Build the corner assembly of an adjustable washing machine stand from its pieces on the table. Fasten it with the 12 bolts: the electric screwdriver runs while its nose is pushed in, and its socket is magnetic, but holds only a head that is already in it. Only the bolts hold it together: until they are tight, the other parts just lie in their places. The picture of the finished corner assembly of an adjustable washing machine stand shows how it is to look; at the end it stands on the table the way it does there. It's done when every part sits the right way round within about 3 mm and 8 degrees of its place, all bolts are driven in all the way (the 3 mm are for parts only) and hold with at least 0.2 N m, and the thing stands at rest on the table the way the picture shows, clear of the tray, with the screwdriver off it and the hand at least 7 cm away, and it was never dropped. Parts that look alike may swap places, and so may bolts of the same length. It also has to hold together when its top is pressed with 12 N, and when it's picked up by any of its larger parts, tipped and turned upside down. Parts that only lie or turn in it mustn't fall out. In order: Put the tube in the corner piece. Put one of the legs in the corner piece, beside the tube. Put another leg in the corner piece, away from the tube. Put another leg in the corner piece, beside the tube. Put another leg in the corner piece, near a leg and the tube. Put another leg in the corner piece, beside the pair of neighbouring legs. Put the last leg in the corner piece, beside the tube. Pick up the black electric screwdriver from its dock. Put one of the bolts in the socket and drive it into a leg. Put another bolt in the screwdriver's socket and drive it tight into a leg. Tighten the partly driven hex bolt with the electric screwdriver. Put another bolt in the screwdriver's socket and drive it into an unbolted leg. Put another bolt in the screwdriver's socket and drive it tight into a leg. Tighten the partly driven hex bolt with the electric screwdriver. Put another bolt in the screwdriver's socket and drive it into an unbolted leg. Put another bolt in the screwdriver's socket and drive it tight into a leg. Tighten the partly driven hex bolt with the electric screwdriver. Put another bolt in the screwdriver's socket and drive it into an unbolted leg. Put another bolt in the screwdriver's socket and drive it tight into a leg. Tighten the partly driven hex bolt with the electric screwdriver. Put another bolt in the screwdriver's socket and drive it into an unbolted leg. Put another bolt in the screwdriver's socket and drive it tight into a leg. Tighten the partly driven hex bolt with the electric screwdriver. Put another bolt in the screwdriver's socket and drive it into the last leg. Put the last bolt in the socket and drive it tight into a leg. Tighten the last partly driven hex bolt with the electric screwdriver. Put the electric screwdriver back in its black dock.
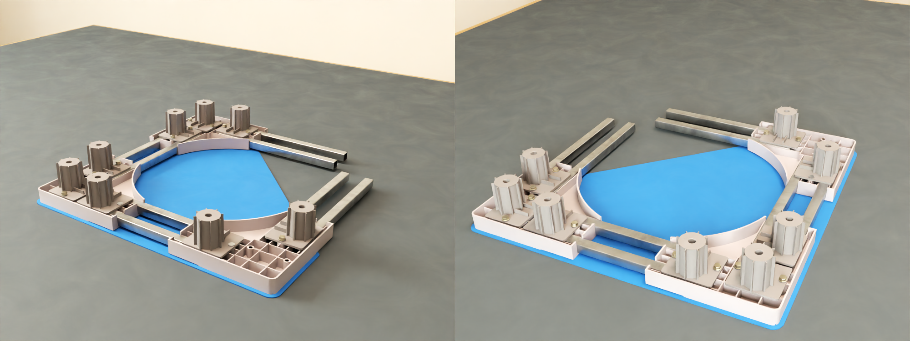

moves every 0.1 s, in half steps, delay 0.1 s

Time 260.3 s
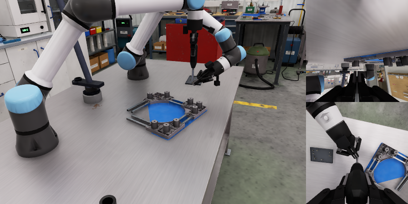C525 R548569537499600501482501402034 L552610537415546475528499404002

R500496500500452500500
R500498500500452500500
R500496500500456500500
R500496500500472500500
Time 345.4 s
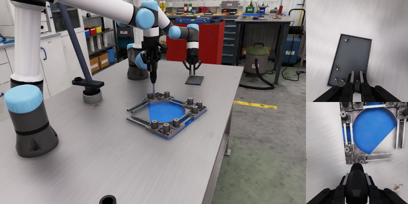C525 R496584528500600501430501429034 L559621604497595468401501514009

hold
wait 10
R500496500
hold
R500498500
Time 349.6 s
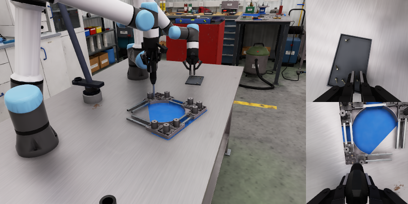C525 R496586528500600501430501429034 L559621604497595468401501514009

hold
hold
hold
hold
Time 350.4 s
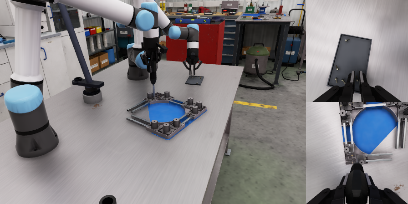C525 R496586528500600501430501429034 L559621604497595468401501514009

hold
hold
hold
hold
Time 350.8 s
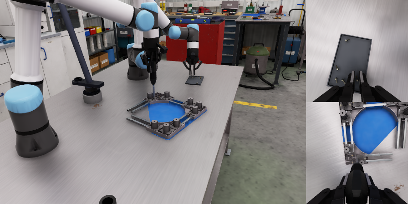C525 R496586528500600501430501429034 L559621604497595468401501514009

hold
hold
R500506500
hold
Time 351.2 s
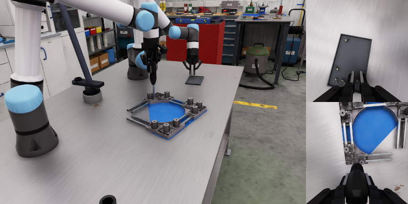C525 R496586528500600501430501429034 L559621604497595468401501514009

hold
R500508500
hold
R502506499
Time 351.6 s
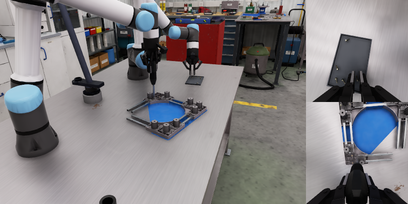C525 R496586528500600501430501429034 L559621604497595468401501514009

hold
hold
hold
R500508500
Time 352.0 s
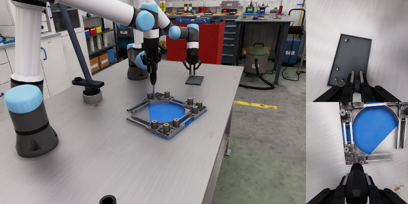C525 R496586528500600501430501428034 L559621604497595468401501514009

hold
hold
hold
hold
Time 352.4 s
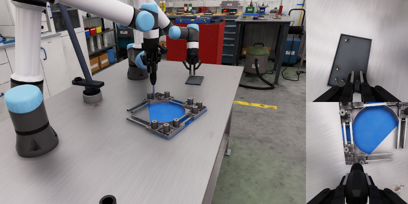C525 R496586528500600501430501429034 L559621604497595468401501514009

hold
hold
hold
hold
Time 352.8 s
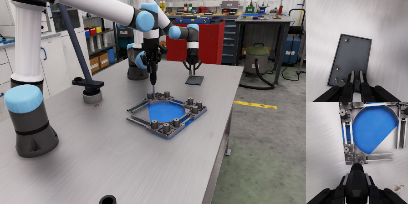C525 R496586528500600501430501429034 L559621604497595468401501514009

R500502500
R500496500
hold
hold
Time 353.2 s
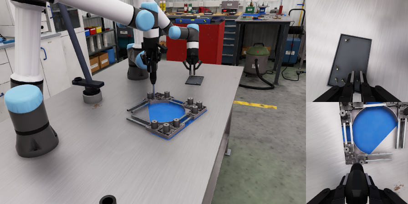C525 R496585528500600501430501429034 L559621604497595468401501514009

hold
hold
hold
hold
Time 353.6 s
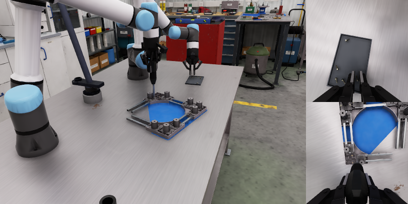C525 R496586528500600501430501429034 L559621604497595468401501514009

hold
hold
hold
hold
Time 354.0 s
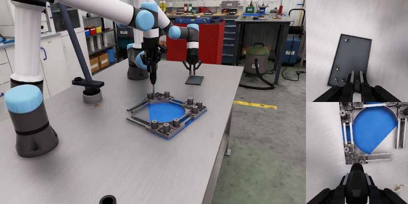C525 R496586528500600501430501429034 L559621604497595468401501514009

hold
hold
hold
hold
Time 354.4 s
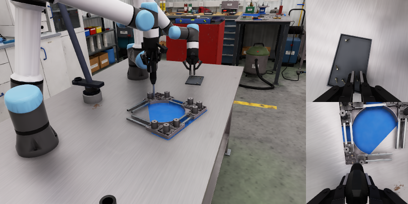C525 R496586528500600501430501429034 L559621604497595468401501514009

hold
hold
hold
hold
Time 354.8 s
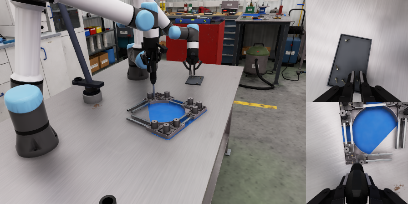C525 R496586528500600501430501429034 L559621604497595468401501514009

hold
hold
hold
hold
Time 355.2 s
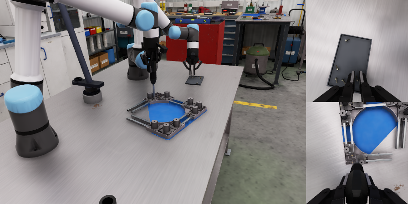C525 R496586528500600501430501429034 L559621604497595468401501514009

hold
hold
hold
hold
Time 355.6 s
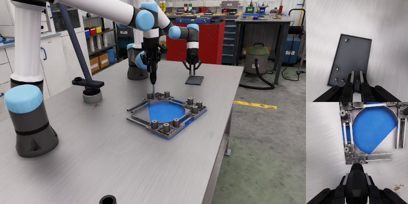C525 R496586528500600501430501429034 L559621604497595468401501514009

hold
hold
hold
hold
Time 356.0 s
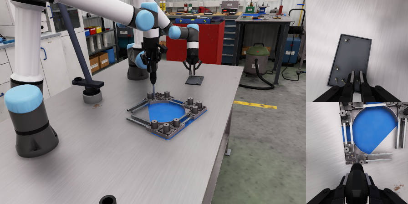C525 R496586528500600501430501429034 L559621604497595468401501514009

hold
hold
hold
hold
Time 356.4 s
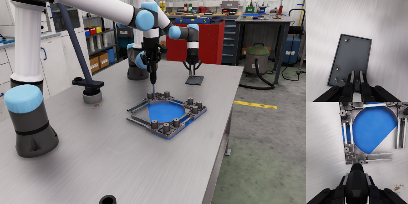C525 R496586528500600501430501429034 L559621604497595468401501514009

hold
hold
hold
hold
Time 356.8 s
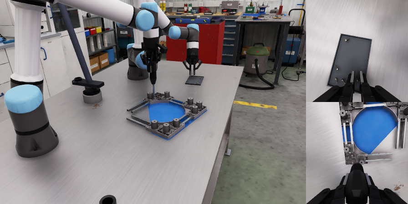C525 R496586528500600501430501429034 L559621604497595468401501514009

R500502500
R500494500 L501506502496500501500
R501482497 L501512504489500502500
R506480484 L499514503489500502500
